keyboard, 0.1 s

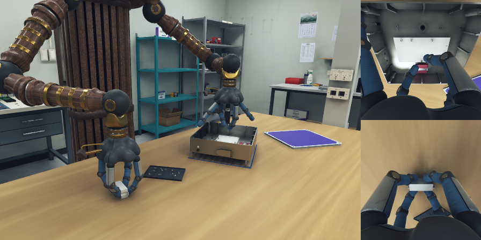R -188 417 718, 0 100 0, 20 0 98, 29, tips 0 -25 178, 24 -1 177, -1 24 178, -25 1 178. L 223 305 1108, 0 100 1, -41 0 91, 25, tips 0 23 179, 146 0 157, 0 -22 179, -146 0 157. Base. Camera 1198, 0 25 97, 100 -1 0

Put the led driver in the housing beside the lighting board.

R> r2 x15 L> x1
